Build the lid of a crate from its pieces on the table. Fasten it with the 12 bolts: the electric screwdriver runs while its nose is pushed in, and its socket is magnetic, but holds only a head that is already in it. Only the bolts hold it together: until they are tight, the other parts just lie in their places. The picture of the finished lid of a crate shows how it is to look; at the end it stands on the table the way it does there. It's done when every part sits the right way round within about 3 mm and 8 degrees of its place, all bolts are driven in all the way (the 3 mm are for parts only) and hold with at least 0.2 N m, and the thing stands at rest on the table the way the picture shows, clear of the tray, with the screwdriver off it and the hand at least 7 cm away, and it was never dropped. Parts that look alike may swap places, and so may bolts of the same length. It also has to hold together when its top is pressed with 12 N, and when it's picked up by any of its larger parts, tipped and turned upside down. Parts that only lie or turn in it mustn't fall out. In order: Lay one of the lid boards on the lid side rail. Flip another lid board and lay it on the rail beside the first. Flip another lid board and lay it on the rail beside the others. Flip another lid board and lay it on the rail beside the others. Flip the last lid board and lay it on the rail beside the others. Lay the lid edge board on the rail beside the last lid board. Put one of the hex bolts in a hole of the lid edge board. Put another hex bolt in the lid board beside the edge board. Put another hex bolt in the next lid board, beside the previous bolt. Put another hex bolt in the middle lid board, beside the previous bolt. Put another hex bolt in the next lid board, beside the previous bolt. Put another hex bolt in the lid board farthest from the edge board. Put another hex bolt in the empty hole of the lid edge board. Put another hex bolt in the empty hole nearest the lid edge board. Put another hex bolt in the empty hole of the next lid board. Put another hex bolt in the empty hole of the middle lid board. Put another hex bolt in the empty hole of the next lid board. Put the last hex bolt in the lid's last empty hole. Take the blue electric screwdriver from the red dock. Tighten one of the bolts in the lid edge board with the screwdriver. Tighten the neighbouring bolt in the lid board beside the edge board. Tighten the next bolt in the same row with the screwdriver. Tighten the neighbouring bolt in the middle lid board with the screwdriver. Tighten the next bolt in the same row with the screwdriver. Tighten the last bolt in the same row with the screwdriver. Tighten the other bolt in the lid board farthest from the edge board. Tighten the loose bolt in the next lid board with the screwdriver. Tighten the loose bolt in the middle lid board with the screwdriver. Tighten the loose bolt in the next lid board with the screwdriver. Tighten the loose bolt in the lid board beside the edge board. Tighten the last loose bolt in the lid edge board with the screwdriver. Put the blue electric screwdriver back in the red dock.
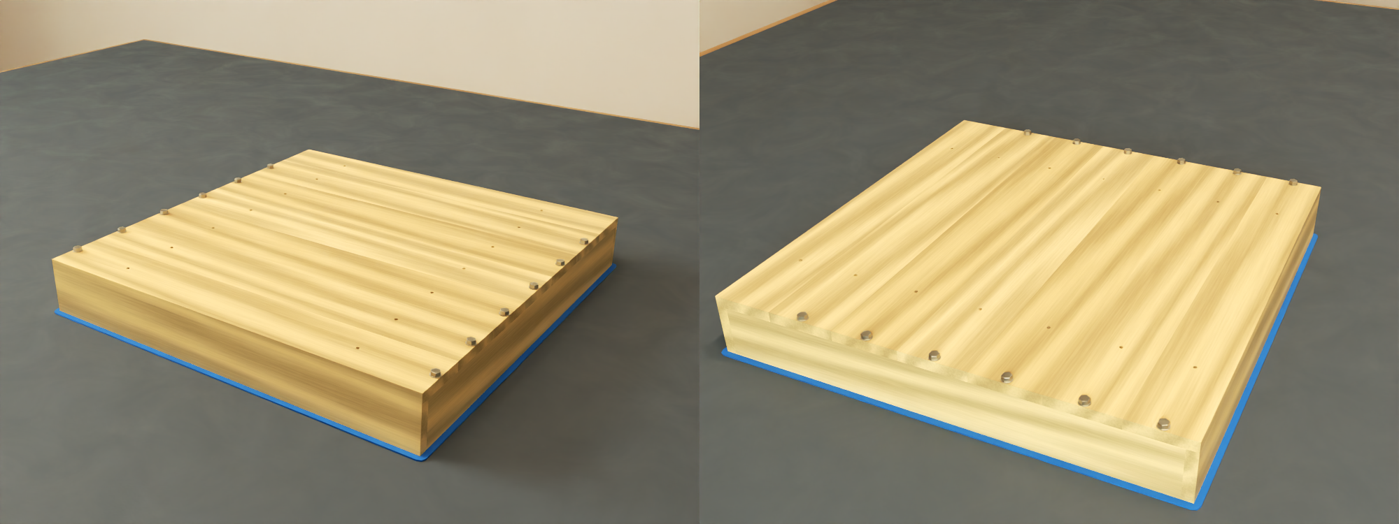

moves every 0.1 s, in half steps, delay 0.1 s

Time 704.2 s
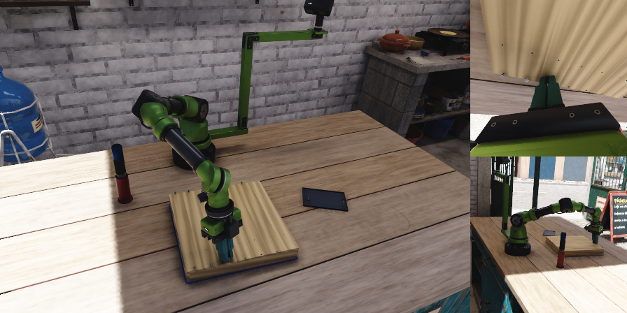C533 R503672400514598486571500570006e446599466

R498502501
R503504496
R504504498
R502506499
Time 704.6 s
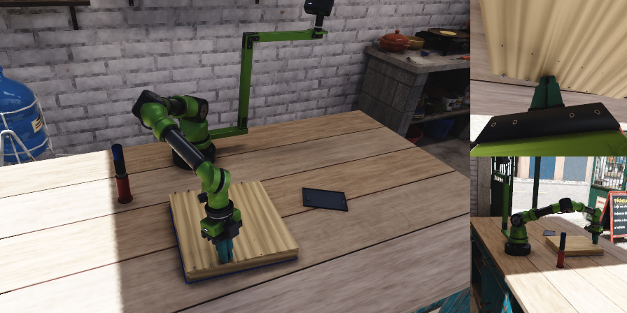C533 R502672400514598486571500570006e446599466

hold
hold
hold
R502500499
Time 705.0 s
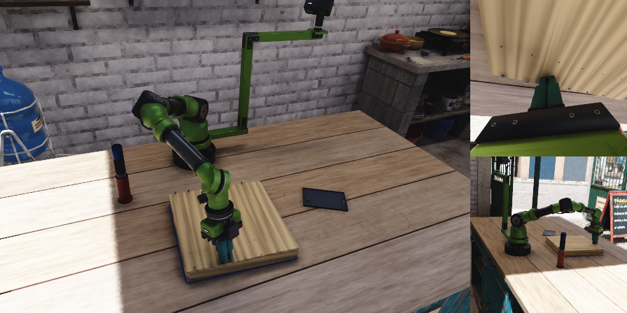C533 R502673400514598486571500570006e446599466

hold
R502500499499500498514
R502500499499500498508
hold
hold
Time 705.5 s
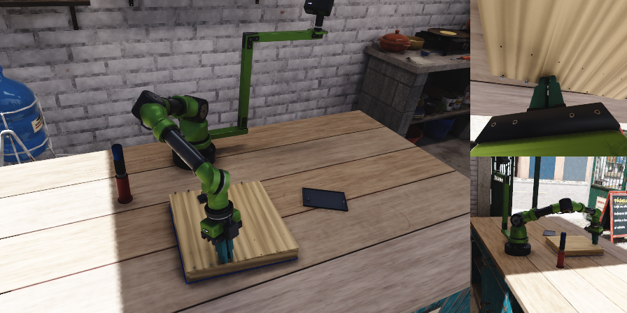C533 R502673400514598486571500570016e445599466

hold
hold
hold
hold
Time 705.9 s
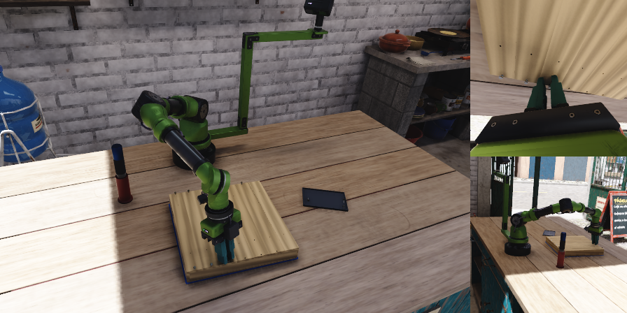C533 R503673400514598486571500570014e445599466

hold
hold
hold
hold
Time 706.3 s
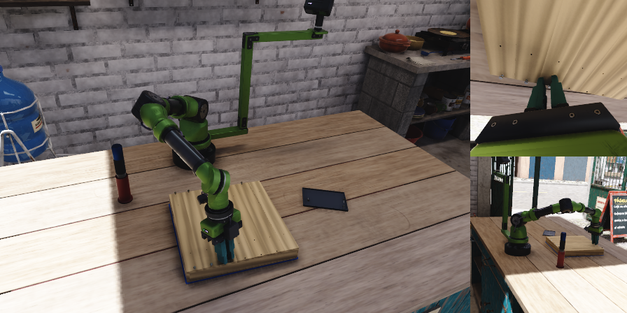C533 R503673400514598486571500570014e445599466

hold
hold
hold
hold
